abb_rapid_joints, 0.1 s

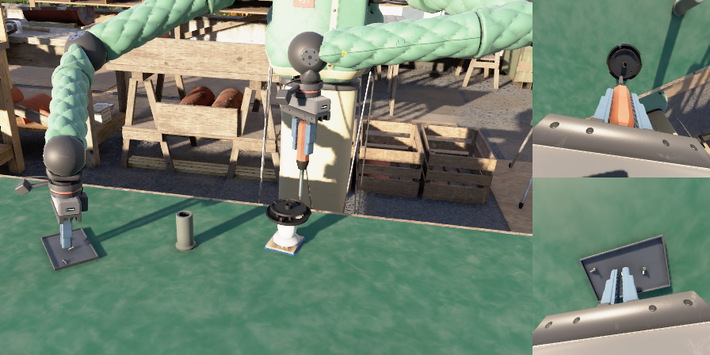R joints 54 51 -69 79 63 -76 78, 853 -480 28, 8 -9 -99, -77 -64 0, 7. L joints 87 34 -98 113 83 -81 40, 678 31 246, 0 0 -100, -64 -77 0, 29. Torso joints 779. Base. Camera 1753 144 668, -89 -16 -42, -19 98 3
T_ROB_R: MoveAbsJ [53.9,50.9,-69.3,78.8,62.5,-75.7,77.7], vmax, fine, tool0;
T_ROB_R: g_MoveTo 7.1;
T_ROB_L: MoveAbsJ [86.9,33.8,-98.5,112.7,83.0,-81.2,39.9], vmax, fine, tool0;
T_ROB_L: g_MoveTo 28.6;
Set_torso [779.2];
Set_base [0.0,0.0,0.0];

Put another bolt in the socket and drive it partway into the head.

T_ROB_R: g_MoveTo 8.6;
T_ROB_L: MoveAbsJ [86.9,33.8,-98.4,112.7,83.0,-81.2,39.9], vmax, fine, tool0;
T_ROB_L: g_MoveTo 0.0;
